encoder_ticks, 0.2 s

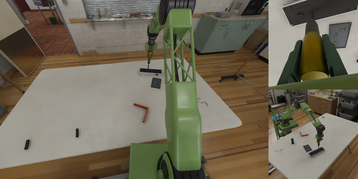R joints -4 46 79 1 64 8, 955 73 199, -14 2 -99, -8 -100 -1, 34. Torso joints 587. Base. Head 2 48. Camera 19 197 747, 67 2 -74, 3 -100 0
1999,2567,2941,2062,2780,2140,34,587,0,0,2048,2070,2593

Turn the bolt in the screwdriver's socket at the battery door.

1999,2566,2941,2062,2780,2140,0,587,0,0,2048,2070,2593
